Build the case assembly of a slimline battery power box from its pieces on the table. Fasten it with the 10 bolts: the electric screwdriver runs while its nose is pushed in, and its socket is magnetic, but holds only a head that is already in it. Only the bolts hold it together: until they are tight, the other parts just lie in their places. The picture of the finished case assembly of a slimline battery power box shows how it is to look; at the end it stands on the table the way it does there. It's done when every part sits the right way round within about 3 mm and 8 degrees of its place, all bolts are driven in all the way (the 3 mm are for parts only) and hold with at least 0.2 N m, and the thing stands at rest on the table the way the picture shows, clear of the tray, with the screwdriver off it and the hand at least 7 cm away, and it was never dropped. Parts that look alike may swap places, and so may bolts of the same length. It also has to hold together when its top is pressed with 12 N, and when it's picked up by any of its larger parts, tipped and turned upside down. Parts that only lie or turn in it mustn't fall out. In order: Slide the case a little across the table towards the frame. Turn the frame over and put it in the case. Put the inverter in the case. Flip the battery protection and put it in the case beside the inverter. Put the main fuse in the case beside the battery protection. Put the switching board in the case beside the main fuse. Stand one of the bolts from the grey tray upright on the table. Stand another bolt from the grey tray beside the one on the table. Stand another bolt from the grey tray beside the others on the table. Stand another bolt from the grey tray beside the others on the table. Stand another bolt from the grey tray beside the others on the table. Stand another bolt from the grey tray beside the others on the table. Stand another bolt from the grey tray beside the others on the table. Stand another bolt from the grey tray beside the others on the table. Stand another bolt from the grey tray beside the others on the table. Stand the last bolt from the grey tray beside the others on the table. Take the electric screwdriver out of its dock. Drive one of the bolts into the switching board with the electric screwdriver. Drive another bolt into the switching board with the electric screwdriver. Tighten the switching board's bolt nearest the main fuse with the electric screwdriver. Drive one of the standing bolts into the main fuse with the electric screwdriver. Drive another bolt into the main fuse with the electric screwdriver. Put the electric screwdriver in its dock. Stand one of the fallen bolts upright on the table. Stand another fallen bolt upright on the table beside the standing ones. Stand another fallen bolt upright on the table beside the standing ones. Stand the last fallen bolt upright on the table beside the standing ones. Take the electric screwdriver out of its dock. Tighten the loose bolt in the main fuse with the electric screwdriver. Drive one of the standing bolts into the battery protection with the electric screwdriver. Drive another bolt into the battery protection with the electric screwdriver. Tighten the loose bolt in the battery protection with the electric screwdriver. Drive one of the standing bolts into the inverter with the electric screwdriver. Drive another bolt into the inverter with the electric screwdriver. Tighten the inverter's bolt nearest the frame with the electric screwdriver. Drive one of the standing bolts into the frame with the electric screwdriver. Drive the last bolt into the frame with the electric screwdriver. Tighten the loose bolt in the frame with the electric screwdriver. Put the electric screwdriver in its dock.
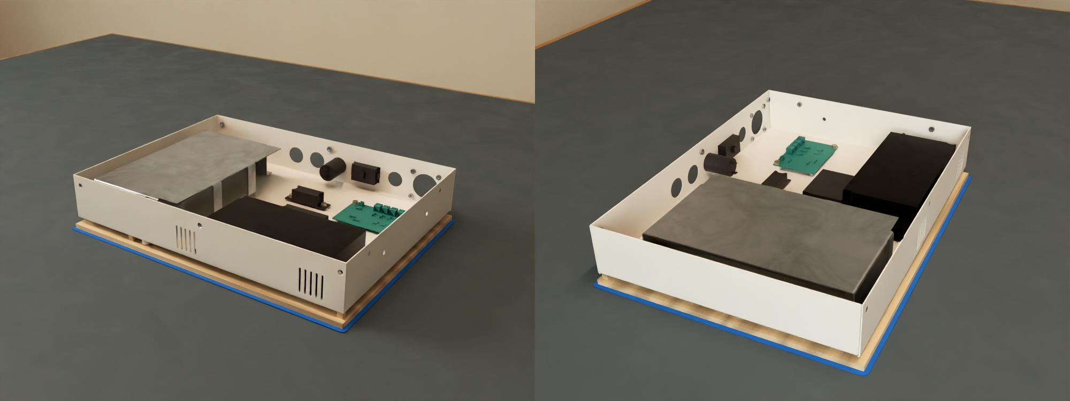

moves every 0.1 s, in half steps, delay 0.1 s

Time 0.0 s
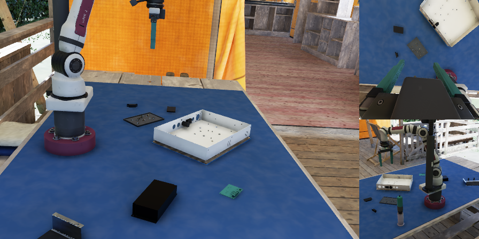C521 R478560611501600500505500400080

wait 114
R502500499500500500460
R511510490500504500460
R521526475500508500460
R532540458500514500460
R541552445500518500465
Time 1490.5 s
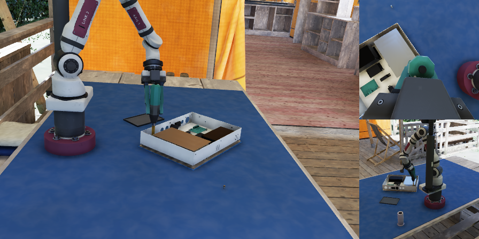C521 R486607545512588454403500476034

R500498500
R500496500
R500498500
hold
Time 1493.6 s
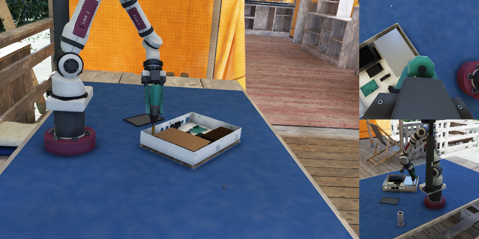C521 R486607545511588454403500476034

R500496500
R500496500
R501492502
R501490502
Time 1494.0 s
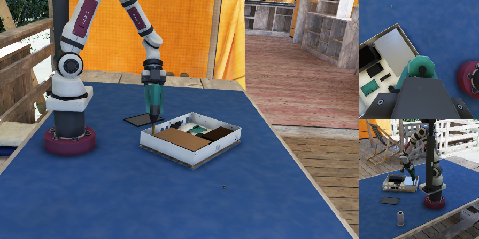C521 R486606545511588454403500477034

R500490500
R500488500
R501486502
R501484502
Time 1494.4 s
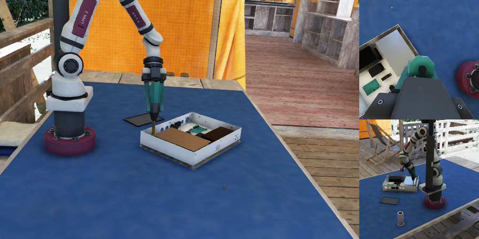C521 R486604546512588454403500477034

R500486500
R500490500
R500492500
hold
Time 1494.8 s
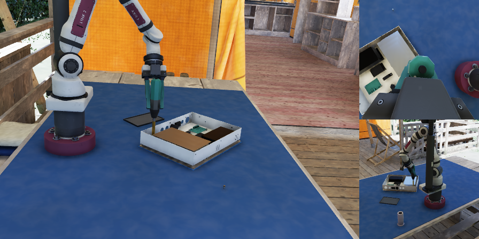C521 R486602546512588454403500477034

hold
hold
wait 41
R498490501
R496480502
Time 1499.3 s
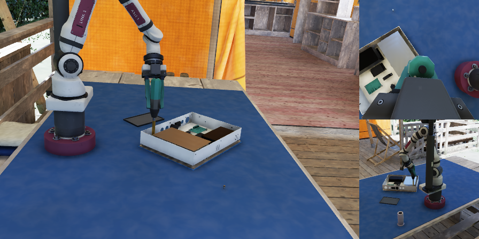C521 R486601546511588454403500477034

R496468502
R496460502
R505458497500498500500
R521460489501494502500
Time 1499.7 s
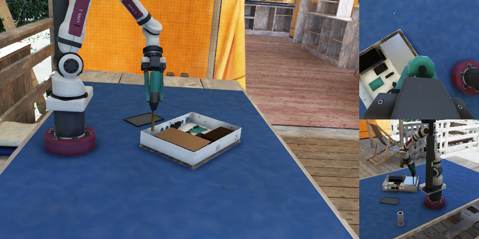C521 R486593546512588454403501476034

R548468475505486504500
R574476459507476505500
R587484450509470504500
R590492444507468501500
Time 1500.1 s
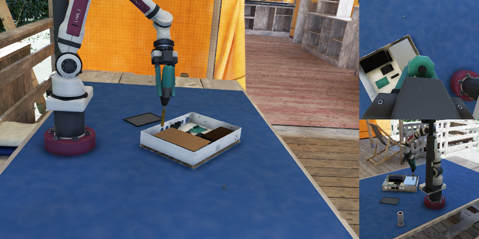C521 R497588539513591461407498464034

R587498439506466499500
R585500433504466498500
R583504430503466496500
R577508428502466495500
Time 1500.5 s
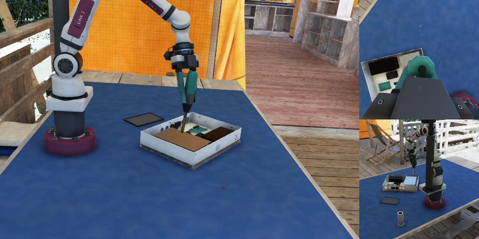C521 R516588525520593470419499442034

R571510425499468494500
R568510422498468492500
R559512419496468493500
R553516416494468492500
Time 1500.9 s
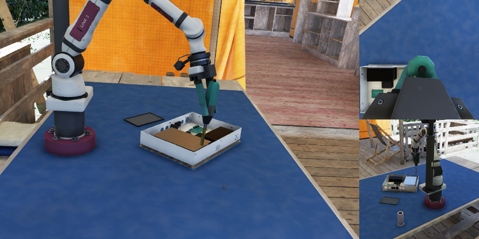C521 R531591508529593478435502424034

R549520416493470490500
R544524416492472489500
R535530425493476490500
R525536435491480491500
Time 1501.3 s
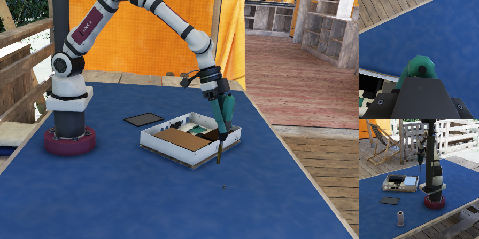C521 R542597490539590482454502411034

R514534457492486493500
R505530479
R501520493499498498500
hold
